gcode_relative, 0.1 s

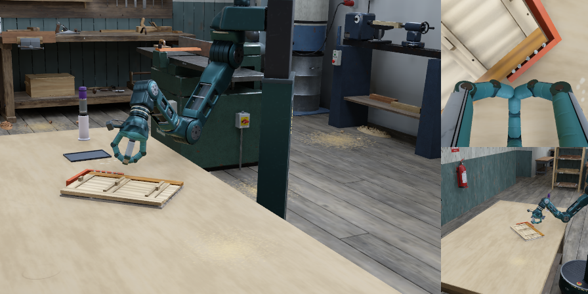R 329 464 52, 29 3 -96, 26 -96 5, 1, tips 0 -10 135, 7 4 135, -7 4 135. Base. Camera -239 2198 593, 14 -96 -26, -99 -16 3

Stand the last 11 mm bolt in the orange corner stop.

G91 G1 X4.4 Y4.2 Z-6.7 A0.0 B0.0 C0.0 S0.0
